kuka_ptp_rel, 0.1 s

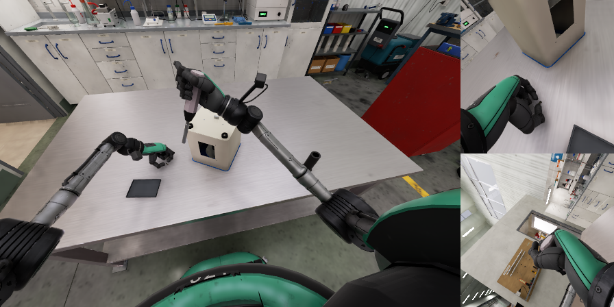R joints 29 22 -30 104 133 -25 11, 496 35 415, -21 88 42, 98 17 13, 0, tips 36 65 102, 20 36 70, 6 35 70, -9 30 68, -21 28 67. L joints 46 26 -39 56 77 -62 -47, 572 164 3, -15 -12 -98, -61 79 0, 3, tips 18 -33 106, 18 -61 108, 7 -43 74, -10 -40 66, -21 -39 59. Torso joints 285. Base. Camera 115 -18 574, 62 -15 -77, -22 -98 2

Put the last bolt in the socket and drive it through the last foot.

R: PTP_REL {A1 -0.01, A2 0.02, A3 -0.02, A4 0.05, A5 -0.01, A6 0.03, A7 0.01}
R: SET_index({index_x 1.3, index_y 0.0, index_z 0.5})
L: PTP_REL {A1 0.06, A2 -0.16, A3 0.04, A4 -0.41, A5 0.14, A6 -0.07, A7 -0.54}
L: GRIP(3.9)
